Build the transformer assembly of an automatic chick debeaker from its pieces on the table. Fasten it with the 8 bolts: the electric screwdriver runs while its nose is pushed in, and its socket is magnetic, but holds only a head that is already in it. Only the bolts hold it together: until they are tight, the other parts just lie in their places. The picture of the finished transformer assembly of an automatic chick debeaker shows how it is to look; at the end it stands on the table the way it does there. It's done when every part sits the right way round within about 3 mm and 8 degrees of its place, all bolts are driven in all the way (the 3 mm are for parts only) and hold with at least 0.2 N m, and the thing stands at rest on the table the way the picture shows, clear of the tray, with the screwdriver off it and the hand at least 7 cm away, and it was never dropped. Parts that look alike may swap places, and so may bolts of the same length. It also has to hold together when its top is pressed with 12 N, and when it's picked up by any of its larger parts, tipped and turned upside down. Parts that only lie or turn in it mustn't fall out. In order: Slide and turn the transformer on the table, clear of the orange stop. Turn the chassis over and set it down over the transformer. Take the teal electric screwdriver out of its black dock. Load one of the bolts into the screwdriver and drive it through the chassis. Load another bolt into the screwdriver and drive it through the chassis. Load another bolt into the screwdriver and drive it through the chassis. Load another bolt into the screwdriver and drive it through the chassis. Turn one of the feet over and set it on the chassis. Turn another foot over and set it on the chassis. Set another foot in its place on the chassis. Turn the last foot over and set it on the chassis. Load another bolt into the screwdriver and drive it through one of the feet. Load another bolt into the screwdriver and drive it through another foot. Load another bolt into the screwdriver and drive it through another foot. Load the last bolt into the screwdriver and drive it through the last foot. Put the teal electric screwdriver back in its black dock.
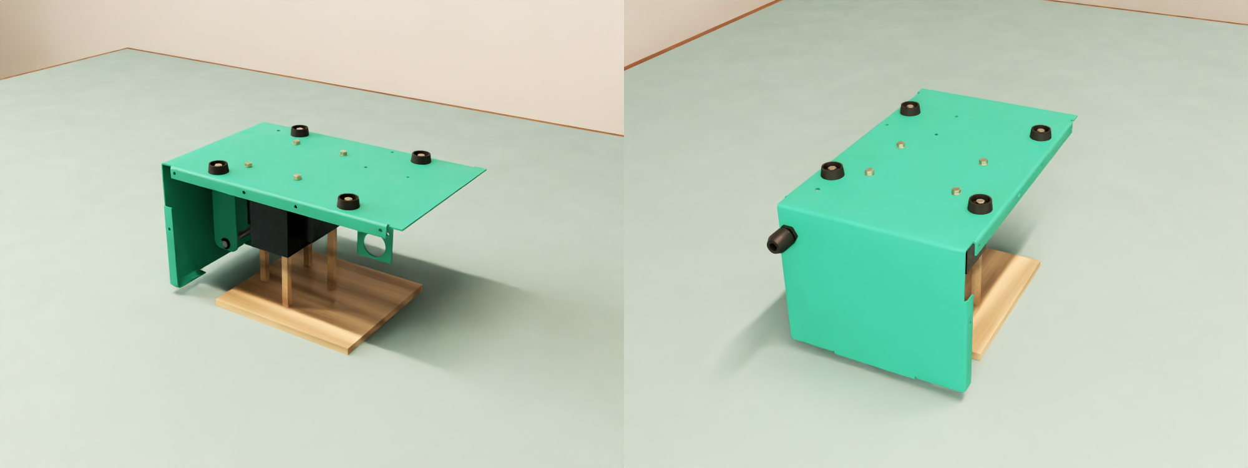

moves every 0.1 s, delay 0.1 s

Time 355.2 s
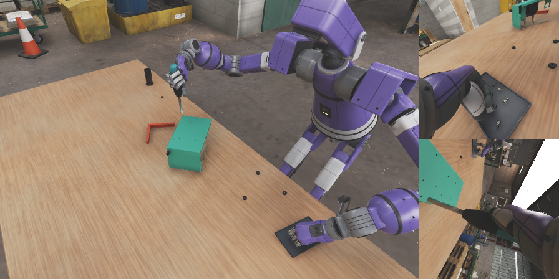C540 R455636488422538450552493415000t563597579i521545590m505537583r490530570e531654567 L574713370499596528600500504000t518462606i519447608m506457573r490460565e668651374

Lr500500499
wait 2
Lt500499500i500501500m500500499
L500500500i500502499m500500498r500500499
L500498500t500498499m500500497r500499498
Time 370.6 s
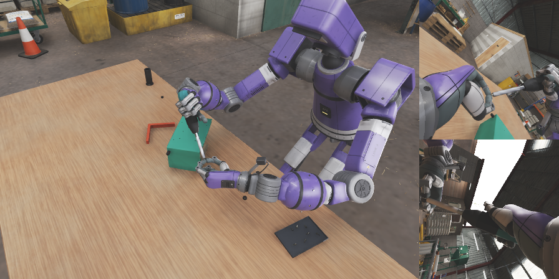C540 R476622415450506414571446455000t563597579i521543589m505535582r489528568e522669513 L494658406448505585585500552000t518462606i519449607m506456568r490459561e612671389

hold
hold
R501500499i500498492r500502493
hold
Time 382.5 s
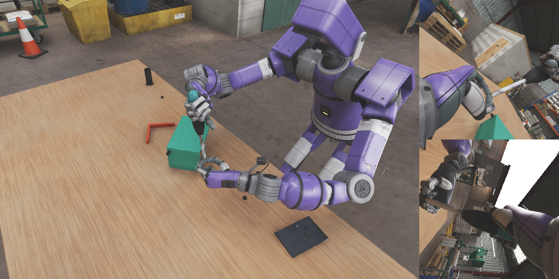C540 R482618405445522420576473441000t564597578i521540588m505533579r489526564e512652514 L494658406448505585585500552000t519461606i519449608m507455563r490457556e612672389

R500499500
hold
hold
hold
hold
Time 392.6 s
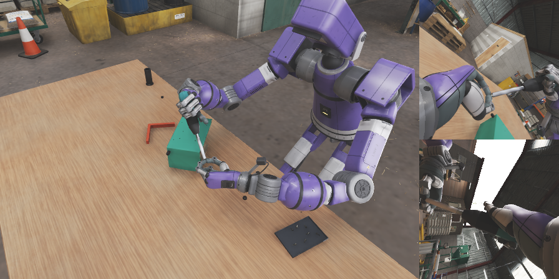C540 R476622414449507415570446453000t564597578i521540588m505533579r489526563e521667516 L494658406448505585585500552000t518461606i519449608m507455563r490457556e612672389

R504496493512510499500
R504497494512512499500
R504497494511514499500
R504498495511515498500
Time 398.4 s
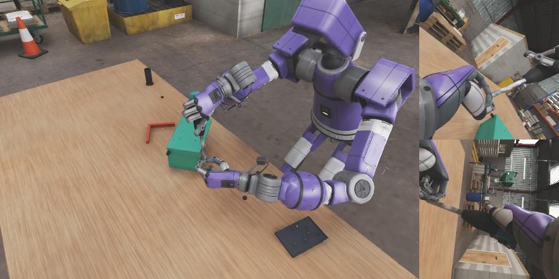C540 R478621416413549508480480404000t564596578i521540588m505533579r489525562e517650489 L494658406448505585585500552000t519461606i520449608m507455563r490457556e612671389

Lt500502500i500498500
Lt500503500i500497500
Lt500504500i500497500
Li500497500
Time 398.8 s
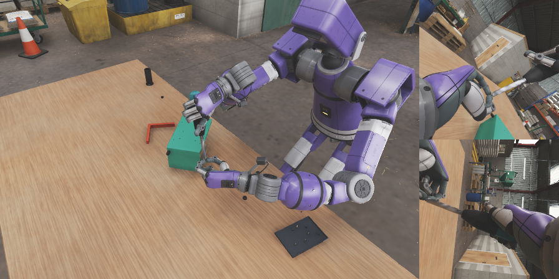C540 R478621416413549508480480404000t564596578i521540588m505533579r489525562e517650489 L494658406448505585585500552000t519464606i519446608m507455563r490457556e612672389

Li500496500m500501503r500501502
Lt499499500i499497500m500500506r500502506
Lm500500506r500503507
R500498501 Li499499500m500500506r500502506
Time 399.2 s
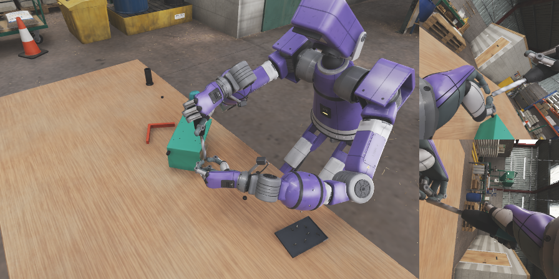C540 R478621416413549508479480404000t564596578i521540588m505533579r489525562e517650489 L494658406448505585585500552001t518465606i519442608m507456567r490458560e612672389

R500496501 Lm500501505r500501504
R499493502 Lm500500502r500500503
R498491502 Lm500500502
R499489503 L507502493499501500500m500500502
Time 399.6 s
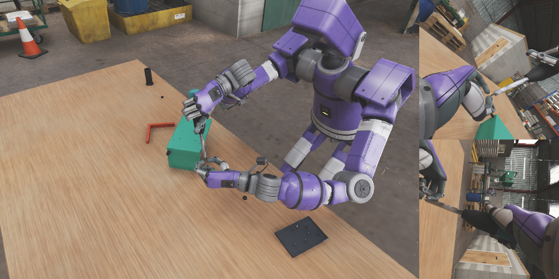C540 R478620416413549508479480404000t564596578i521540588m505533579r489525562e517649489 L494658406448505585585500552000t518464606i518441608m507457572r490460565e612672389

R500488503 L518506481496503499500
R500493507500496500500 L527509476492505498500
R501501515501489502500 L531510478487509497500
R501507521503485503500 L532512482485511497500
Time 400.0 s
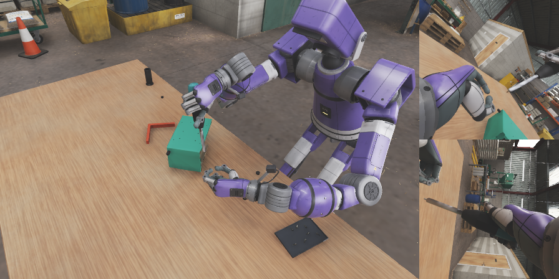C540 R477616419413548504484480403000t564596578i521540588m505533579r489525562e516647490 L503661398453514587588503547000t518464606i518441608m507457574r490460566e616671387

R500509523503483504500 L533513481484512497500
R501509522502483504500 L534512481483512497500
R501509522503483503500 L535512481483512497500
R500509523503483503500 L535512482483512496500
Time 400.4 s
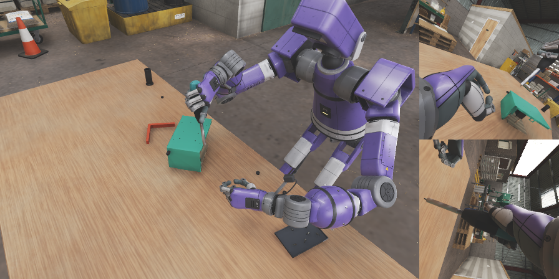C540 R478620428411542484510484402000t564596578i521540588m505533579r489525562e514654507 L518668390470538587595508529000t518464606i518441608m507457574r490460566e623667381

R499509523503483504500 L534512482483512496500e514484487
R499509522503482504500 L533513483483512496500
R500508520503482503500 L533515483484512496500
R500509521502483503500 L533516483484512497500
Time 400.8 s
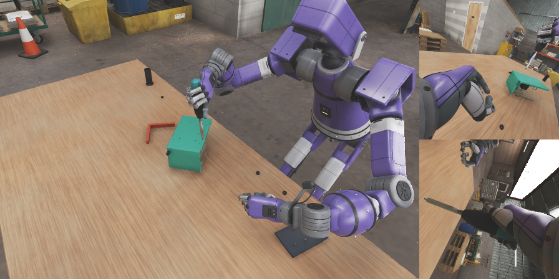C540 R478624436415537462537490407000t564596578i521540588m505533579r489525562e514656527 L533674382487561579599508510000t518464606i518441608m507457574r490460566e630661375

R499512522503483504500 L534515484483512497500
R498518523503484503500r500503493 L534515484483511496500
R497525523502485503500 L533515484484511496500
R498527520502487502500e515506527 L532518483484509497500
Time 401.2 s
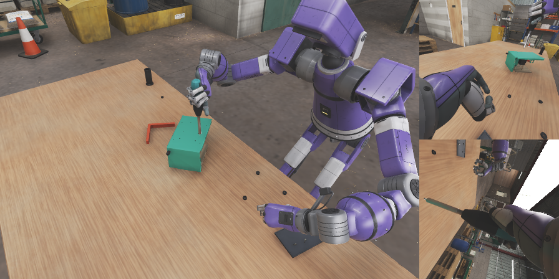C540 R478630445425534444559496419000t564596578i521540588m505533579r489525561e518655545 L549682374502579562600504491000t518464606i518441608m507457574r490460566e636657372

R498524515502491501500 L530521483486506499500
R498517510501494501500 L530525483488504500500
R499508505 L528527484489502500500e527497501
L527527485489500501500
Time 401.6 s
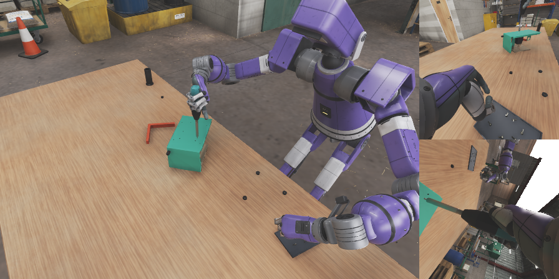C540 R478639451431532435568499427000t564596578i521540588m505533579r489525561e524657554 L562692366508590544599500483000t518464606i518441608m507457574r490460566e645655371

L526525486490500501500
L524523488491500501500
L521519489492500501500
L515513492494500501500
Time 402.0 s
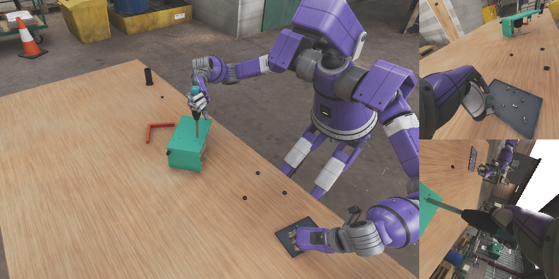C540 R478639451431532435568499427000t564596578i521540588m505533579r489525561e524658554 L573703359506595530599499483000t518464606i518441608m507457574r490460566e656654372

R500499500501500500500 L506505497
hold
L500500500
hold
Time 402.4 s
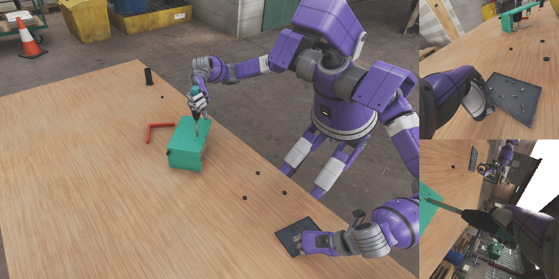C540 R477639451431532435568499427000t564596578i521540588m505533579r489525561e524657554 L575706358505596527599499483000t518464606i518441608m507457574r490460566e660654373

hold
hold
hold
hold
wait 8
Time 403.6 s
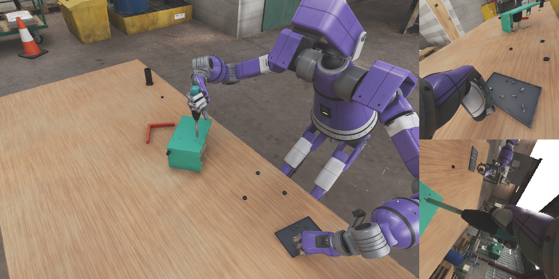C540 R477639451431532435568499427000t564596578i521540588m505533579r489525561e524657554 L575705358505596527599499483000t518464606i518441608m507457574r490460566e660654373

hold
hold
hold
hold
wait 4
